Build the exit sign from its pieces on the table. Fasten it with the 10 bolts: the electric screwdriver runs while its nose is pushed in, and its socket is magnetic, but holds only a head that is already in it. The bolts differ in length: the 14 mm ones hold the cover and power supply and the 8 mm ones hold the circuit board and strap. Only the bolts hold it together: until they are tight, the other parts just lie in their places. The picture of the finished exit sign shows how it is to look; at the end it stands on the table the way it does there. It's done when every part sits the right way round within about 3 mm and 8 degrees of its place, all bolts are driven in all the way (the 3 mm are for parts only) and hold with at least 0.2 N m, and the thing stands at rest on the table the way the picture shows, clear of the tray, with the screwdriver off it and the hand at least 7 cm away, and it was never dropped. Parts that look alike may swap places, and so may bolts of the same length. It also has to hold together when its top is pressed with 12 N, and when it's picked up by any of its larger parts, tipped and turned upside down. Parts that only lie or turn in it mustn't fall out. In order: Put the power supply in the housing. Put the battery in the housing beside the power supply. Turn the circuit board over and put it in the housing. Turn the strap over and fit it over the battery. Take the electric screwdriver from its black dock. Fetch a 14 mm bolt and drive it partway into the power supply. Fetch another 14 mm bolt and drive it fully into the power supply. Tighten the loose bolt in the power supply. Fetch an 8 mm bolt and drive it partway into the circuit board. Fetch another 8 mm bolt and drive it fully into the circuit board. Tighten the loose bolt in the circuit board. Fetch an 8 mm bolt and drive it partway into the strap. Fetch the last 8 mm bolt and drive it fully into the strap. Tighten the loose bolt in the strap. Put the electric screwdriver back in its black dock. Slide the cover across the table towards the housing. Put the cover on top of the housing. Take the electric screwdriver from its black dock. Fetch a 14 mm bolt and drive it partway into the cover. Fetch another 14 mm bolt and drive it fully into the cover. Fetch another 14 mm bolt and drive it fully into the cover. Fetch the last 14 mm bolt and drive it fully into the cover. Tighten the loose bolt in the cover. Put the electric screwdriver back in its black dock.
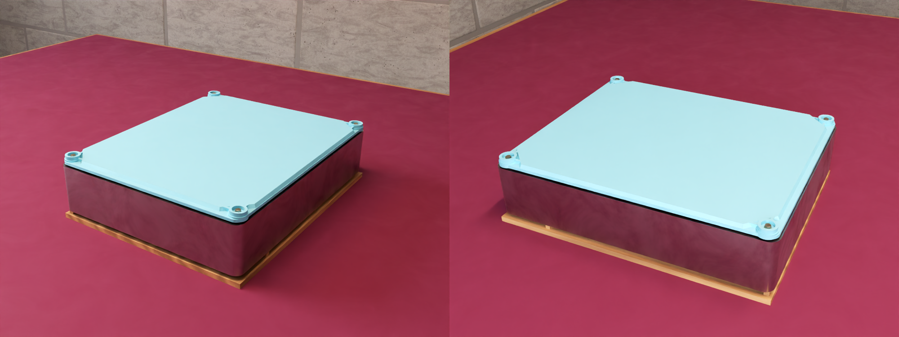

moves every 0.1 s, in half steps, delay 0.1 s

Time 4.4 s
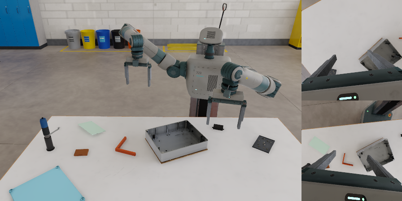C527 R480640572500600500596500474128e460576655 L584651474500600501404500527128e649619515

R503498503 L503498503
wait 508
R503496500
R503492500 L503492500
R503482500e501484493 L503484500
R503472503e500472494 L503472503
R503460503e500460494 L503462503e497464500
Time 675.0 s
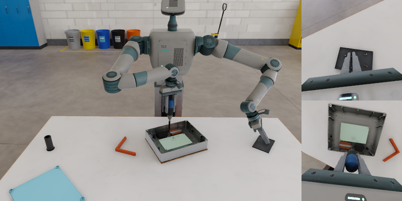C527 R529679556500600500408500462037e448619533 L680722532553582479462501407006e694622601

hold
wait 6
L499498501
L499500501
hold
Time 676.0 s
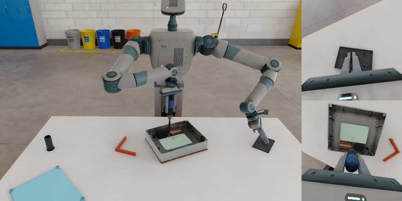C527 R529679556500600500408500462037e448619533 L680722532553582479462501408006e693623601

L497502503
hold
L497502503
hold
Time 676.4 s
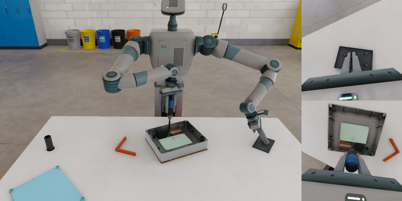C527 R529679556500600500408500462037e448619533 L680723532553582479462501408006e693623600

L499502501
hold
L499498501
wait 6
L499498501500500500514
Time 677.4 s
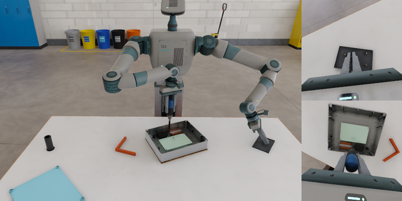C527 R529679556500600500408500462037e448619533 L680723532553582479462501408006e693623600

L499498501500500500507
hold
hold
hold
L500488500501500507500
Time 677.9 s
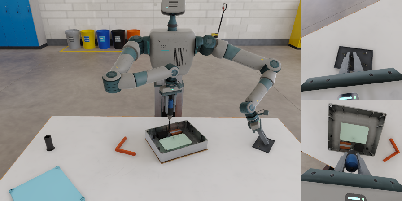C527 R529679556500600500408500462037e448619533 L680723532553582479462501408013e693623600

L503476500506500514500
L504472501512498531500
L504478501519498547500
L501484499519496549500
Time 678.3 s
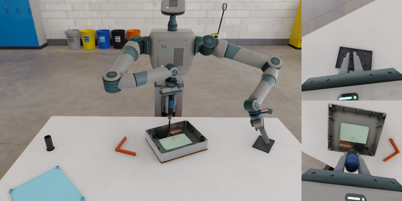C527 R529679556500600500408500462037e448619533 L680721532544588483462501407013e695620602

L500488497516498544500
L497492497510498530500
L497494500506500520500
L497496503
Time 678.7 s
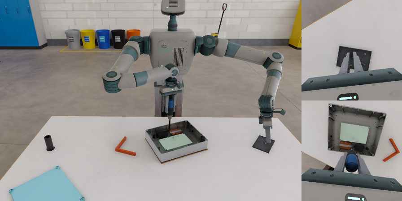C527 R529679556500600500408500462037e448619533 L681719531522597492464500407013e697613606

hold
hold
hold
hold
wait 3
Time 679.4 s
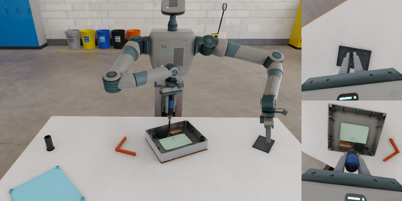C527 R529679556500600500408500462037e448619533 L681719532519598492463500407013e698613606

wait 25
L497496503500492497496
L497496503501480490500
L494498506500462483500
L493498507500448475500
L494496509497442472500
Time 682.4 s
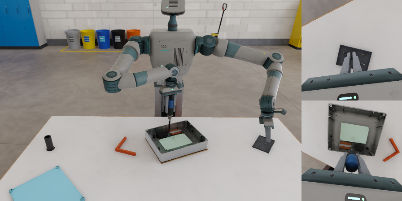C527 R529679556500600500408500462037e448619533 L680719532524597495473502404008e697614604

L494496506497446472500
L496494507496456476500
L496496504497468483500
L496496504497480489500
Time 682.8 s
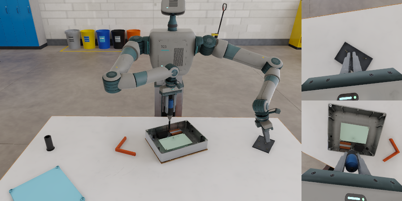C527 R529679556500600500408500462037e448619533 L680719533538592504504502400008e693621598

L497498503499488493500
hold
hold
hold
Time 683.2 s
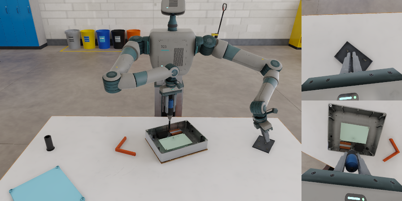C527 R529679556500600500408500462037e448619533 L680719533543590507514501401008e692623595

hold
hold
hold
L499496501
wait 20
L500498503
L501502501e499498493
L504506501
L506508503
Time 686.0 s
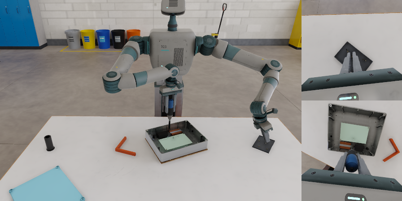C527 R529679556500600500408500462037e448619533 L680719533543590507514501401008e692623595

L506510503
L506510503
L506508503
L503506503
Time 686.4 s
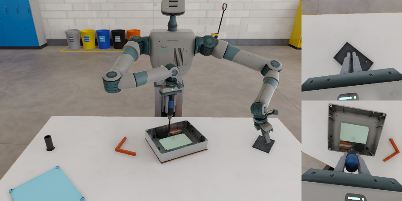C527 R529679556500600500408500462037e448619533 L681721533543590507514501401008e692623595

L503506503
hold
L500502503
L500502503
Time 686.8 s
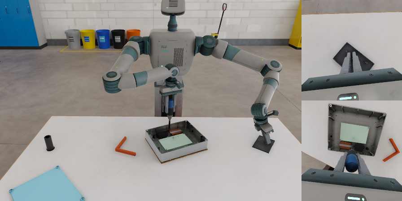C527 R529679556500600500408500462037e448619533 L682723533543590507514501401008e691623595

hold
L499502501
L499500501
L500500503
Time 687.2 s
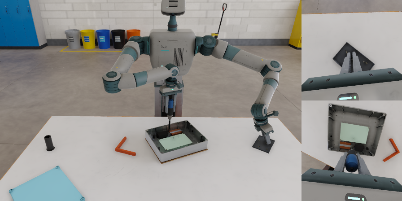C527 R529679556500600500408500462037e448619533 L682723533543590507514501401008e691624595

L500500503
L500502503
L501502501
L499498501
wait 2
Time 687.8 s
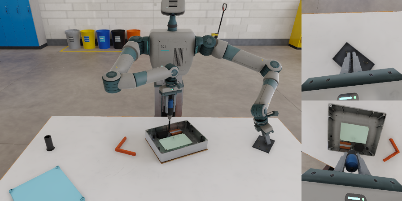C527 R529679556500600500408500462037e448619533 L682724533543590507514501401008e691624595

hold
hold
hold
hold
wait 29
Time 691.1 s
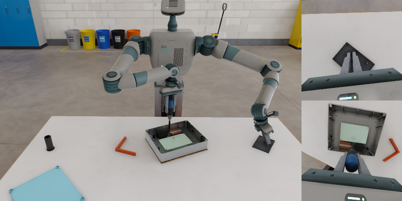C527 R529679556500600500408500462037e448619533 L682724533543590507514501401008e691624595

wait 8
L499498501500500500497
hold
L499498501500500500497
hold
hold
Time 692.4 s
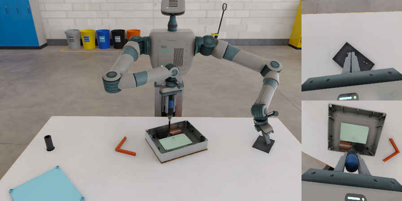C527 R529679556500600500408500462037e448619533 L682724533543590507514501401001e691624595

L499498501499500499506
hold
hold
L499498504500500500500
hold
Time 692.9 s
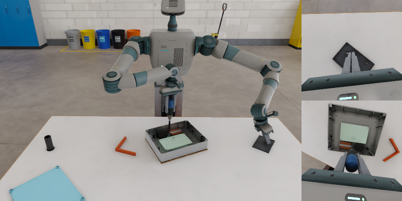C527 R529679556500600500408500462037e448619533 L682724533543590506514500401002e691624595

hold
hold
L499498501
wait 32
R499494501 L499494501
R497478503 L494476500500500503500
R499456501 L484456496500500508500
R507434493500502500500 L453452482502502521500
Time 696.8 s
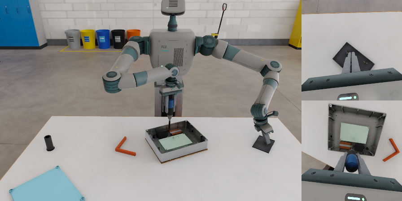C527 R529678556500600500407500462037e448618533 L682723533543590507514501401002e691624595

R517424477500506500500 L418462467500502534500
R534436455500508500500 L389474456500504542500
R549456433500510500500 L377482451502504547500
R559472420500512500500 L374482449500504548500
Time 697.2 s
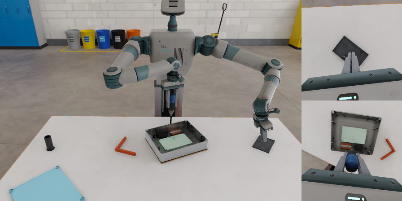C527 R532668552500600500407500464037e450611531 L671717529528596506512503401002e692622594

R563478416499512499500 L374480449500504548500e480512463
R564480418499512499500 L374478451498504548500
R563482419497510500500 L374478451498506548500
R563484419497510500500 L375480453498506548500
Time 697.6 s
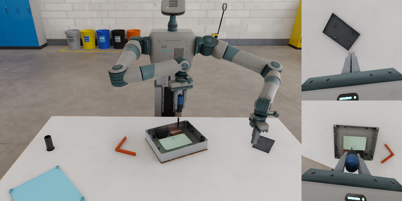C527 R542664538500600501404500471037e459607529 L650714519501600506509506401002e689624588

R562484418496510499500 L377480449498504548500
R562484415497512497500 L377480449496504547500
R562482415499512499500 L377480449496504547500
R560482416499512499500 L375478450496504547500e462536459
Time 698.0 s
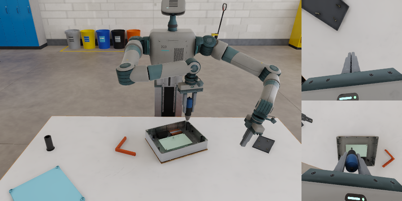C527 R553662524500600500403500477037e469605527 L629711510474596505504507400002e684628582

R562482418497512500500 L378478450496502547500
R560482416496512499500 L378474450495502548500
R560480413496512499500 L377472451493502547500
R560480413499510499500 L374472454493502547500
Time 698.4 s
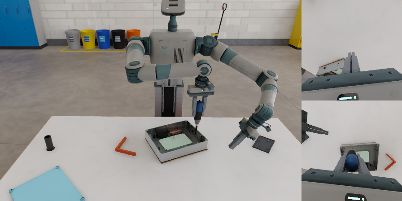C527 R564660510499600501401500484037e482602527 L609707501449586504500505400002e678635576

R557482419499510499500 L375474458493502544500
R545496437497508500500 L388480471495502537500
R528512460496506499500 L404486484496502524500
R511518483 L428492493499500513500
